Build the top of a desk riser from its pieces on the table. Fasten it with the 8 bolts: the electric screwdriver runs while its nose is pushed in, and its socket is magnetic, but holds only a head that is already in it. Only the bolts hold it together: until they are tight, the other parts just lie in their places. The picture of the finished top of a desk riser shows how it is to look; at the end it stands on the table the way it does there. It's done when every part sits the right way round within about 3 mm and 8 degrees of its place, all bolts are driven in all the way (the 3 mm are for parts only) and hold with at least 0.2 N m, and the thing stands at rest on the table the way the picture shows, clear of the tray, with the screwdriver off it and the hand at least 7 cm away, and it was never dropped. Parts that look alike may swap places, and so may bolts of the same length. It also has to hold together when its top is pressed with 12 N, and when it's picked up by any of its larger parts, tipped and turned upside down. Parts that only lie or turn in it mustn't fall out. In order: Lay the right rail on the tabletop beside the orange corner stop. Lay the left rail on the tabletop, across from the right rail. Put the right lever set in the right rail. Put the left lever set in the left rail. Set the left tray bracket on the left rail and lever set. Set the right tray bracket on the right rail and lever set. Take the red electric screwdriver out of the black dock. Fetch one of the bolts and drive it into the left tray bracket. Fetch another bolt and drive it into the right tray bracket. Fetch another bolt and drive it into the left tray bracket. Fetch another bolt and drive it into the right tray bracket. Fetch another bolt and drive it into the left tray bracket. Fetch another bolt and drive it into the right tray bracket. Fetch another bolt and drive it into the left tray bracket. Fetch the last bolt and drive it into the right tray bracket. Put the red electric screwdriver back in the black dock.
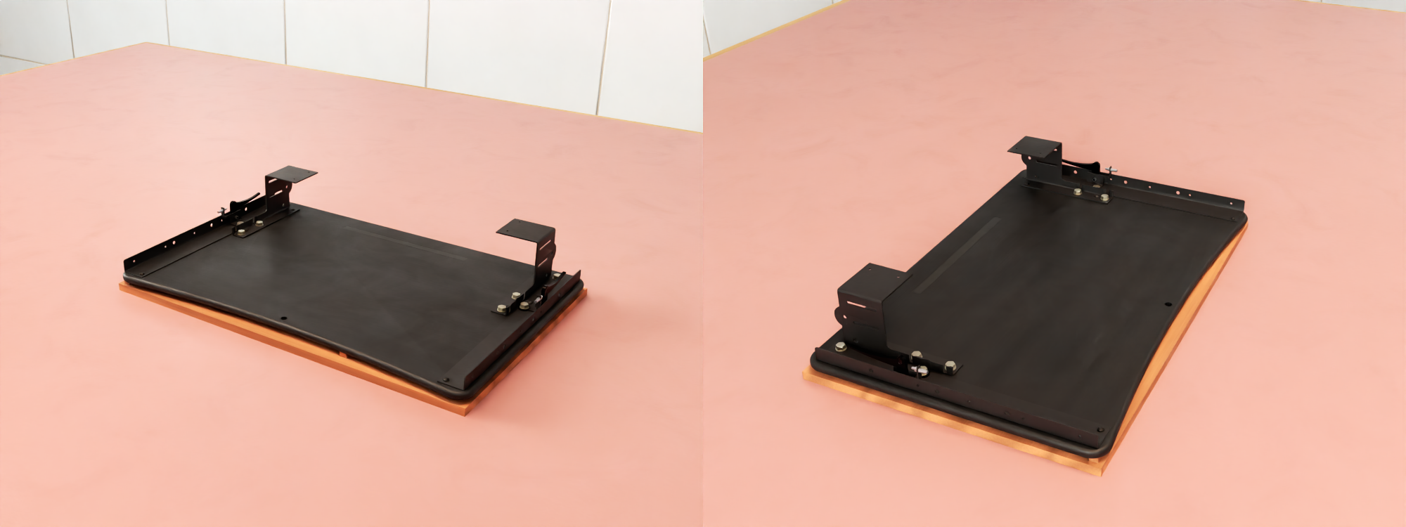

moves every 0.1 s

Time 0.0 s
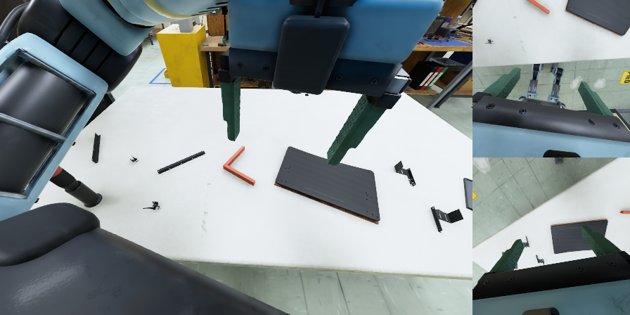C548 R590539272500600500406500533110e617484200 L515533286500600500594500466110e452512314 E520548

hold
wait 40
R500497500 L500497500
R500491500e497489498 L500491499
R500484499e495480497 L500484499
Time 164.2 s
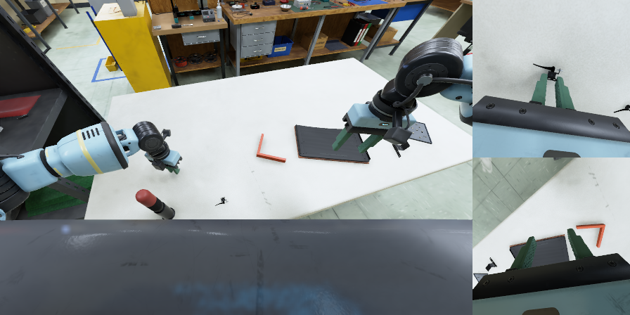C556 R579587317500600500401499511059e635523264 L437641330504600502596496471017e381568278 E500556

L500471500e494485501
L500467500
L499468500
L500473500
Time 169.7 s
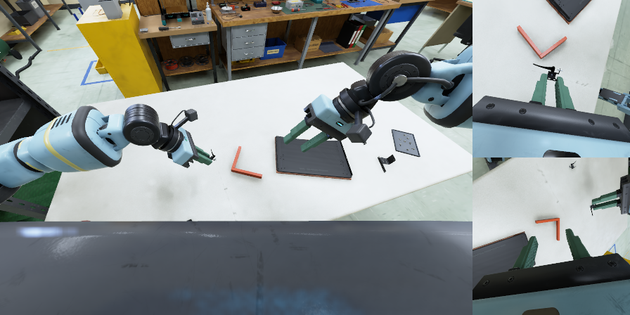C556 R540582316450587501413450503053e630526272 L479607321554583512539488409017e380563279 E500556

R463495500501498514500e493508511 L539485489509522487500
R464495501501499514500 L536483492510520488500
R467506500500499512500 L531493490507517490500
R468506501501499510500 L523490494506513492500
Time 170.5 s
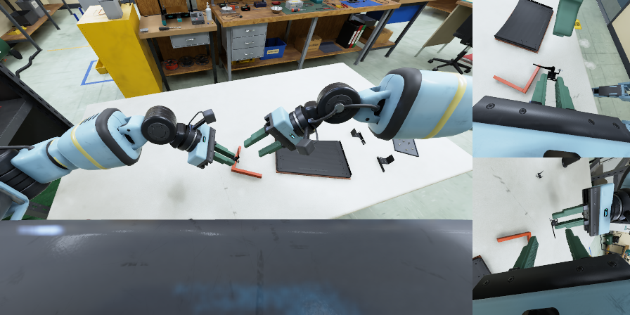C556 R513588317430571500429430500052e620534285 L499600316574567500500500400017e388568284 E500556

R492510500 L500501499500500500500
R496505500 L500500500
hold
hold
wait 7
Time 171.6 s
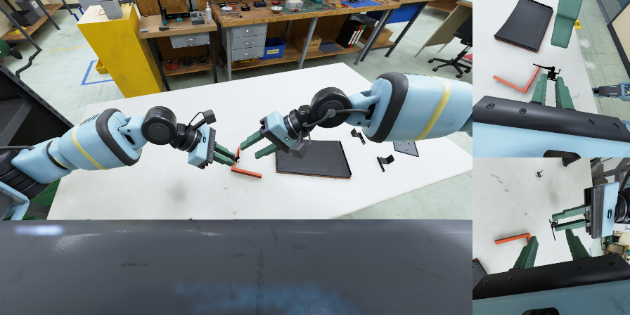C556 R510591317430571500429430500052e618535287 L499600316574567500500500400017e388568284 E500556

R499501500500500500495
R498502500
R496504500500500500481
R493506501
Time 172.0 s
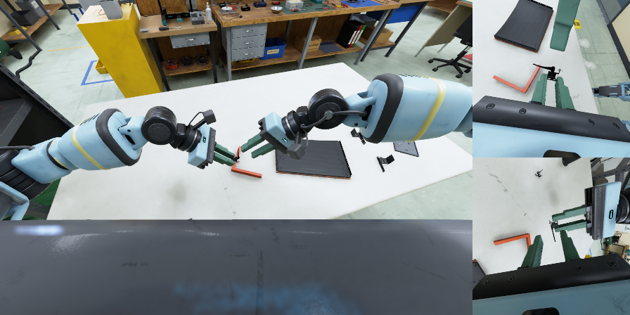C556 R509592317430571500429430500032e617535288 L499600316574567500500500400017e388568284 E500556

R491508501501500499485
R490510501
R489509501500500499494
R491508501
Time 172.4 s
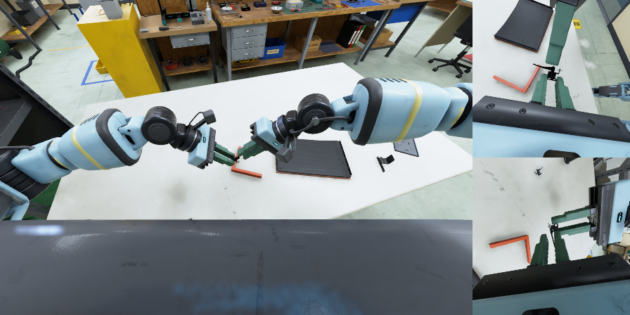C556 R504596318431572500428431499013e613536291 L499600316574567500500500400017e388568284 E500556

R493507500e492498506
R495506500
R497503500
R498501500
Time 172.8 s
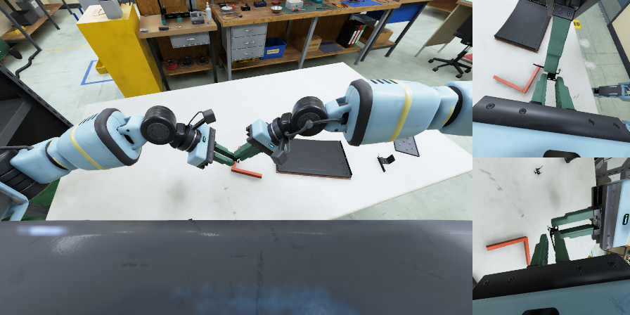C556 R503597318431572500428431499013e610535293 L499599316574567500500500400017e388568284 E500556

hold
hold
R500500500500500500487
hold
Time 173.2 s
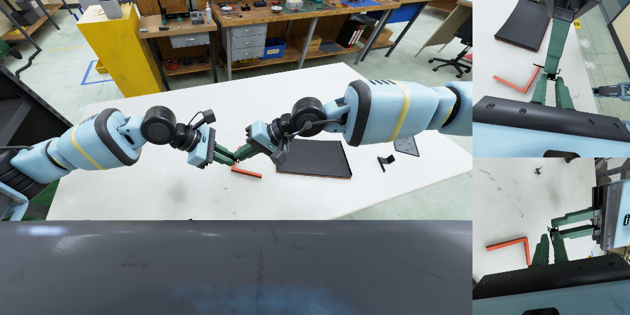C556 R502598317431572500428431499003e610535293 L499599316574567500500500400017e388568284 E500556

hold
hold
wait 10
L500500500500500500510
hold
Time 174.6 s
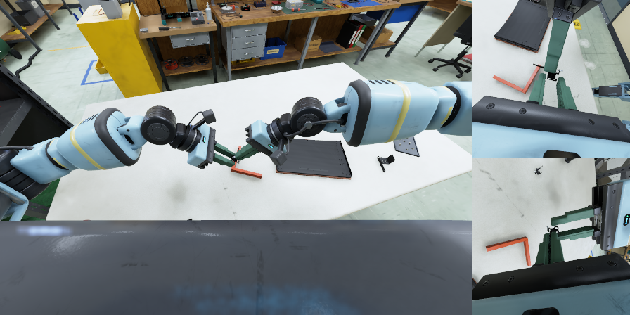C556 R502598317431572500428431499001e610535293 L499599316574567500500500400027e388568284 E500556

hold
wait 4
L499499500
L497497500500500500507
L494494500500500501500
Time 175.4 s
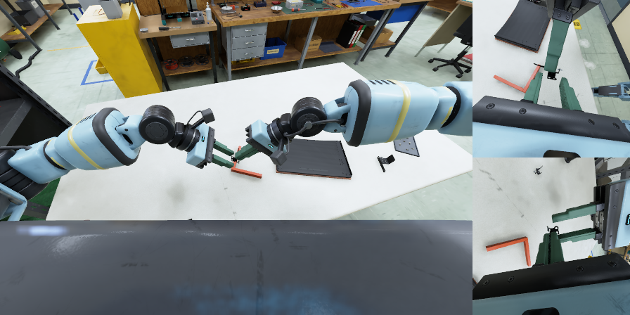C556 R502598317431572500428431499001e610535293 L498599316574567500500500400033e387568284 E500556

L489492500500500502509
L481491500500500504500
L472490500500500507505
L463490501500500510500e483478491
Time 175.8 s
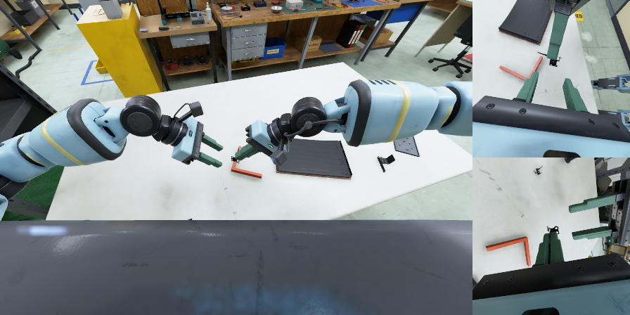C556 R502598317431572500428431499001e610535293 L488594316568573501500500400047e383563282 E500556

R500500500500501499500 L456491502500500513500
R501501501500505499500 L453493501499500516500
R502503501499509498500 L452496501499500517500
R504503502498514497500e498487500 L451495501500501517500
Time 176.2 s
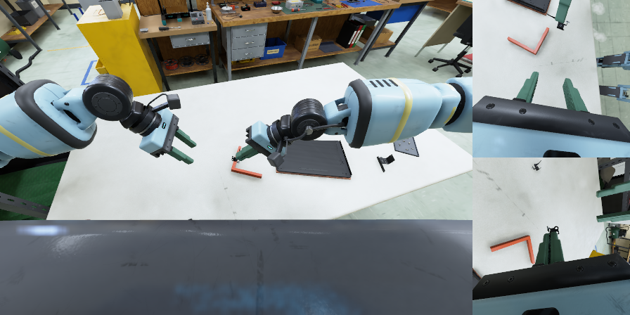C556 R503599318433574506427432507001e609533293 L467592317549587500500500400047e375554277 E500556

R506504502498519496500e500496499 L451494501500501517500
R507506502497522495500e503511499 L451494501499500517500
R508506504496525495500 L451495500499500518500
R509506505497527495500 L450495500500500518500
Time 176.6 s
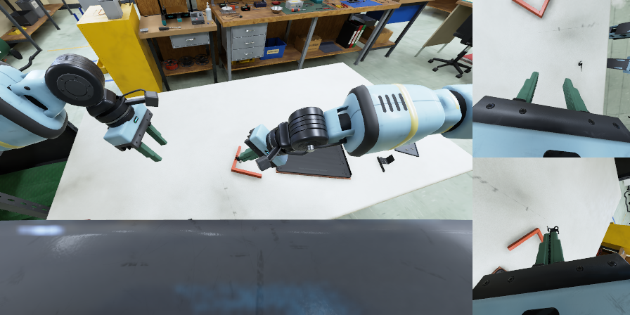C556 R506601319444579524429439536001e610535293 L445589317525597500500500400047e370547272 E500556

R509505504497527494500 L450494499500500517500
R509506503497526494500 L456495499500500515500e492488490
R510506502497526495500 L463495500500500513500
R510506501496526495500 L473496500499500510500
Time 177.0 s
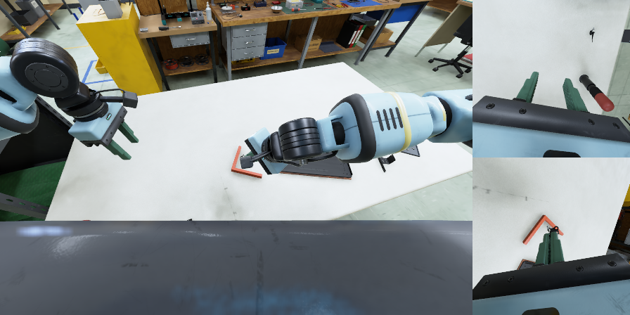C556 R511603320464585539445447564001e606538296 L427586316505600500500500400047e367542267 E500556

R510505502496526496500 L483497500500500506500
R509507500495526497500 L492500501500500503500
R509506500495526497500
R510506500494526498500e485502506 L500500500
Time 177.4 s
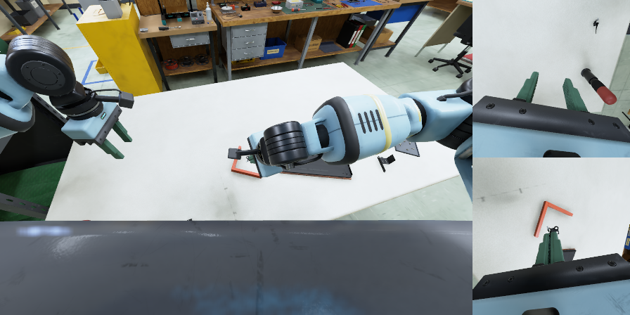C556 R515606320485589543473455585001e600541299 L424586316501600500500500400047e366542266 E500556

R510506499494526500500
R509506499494526500500
R509507499493526500500
R509506499493526500500
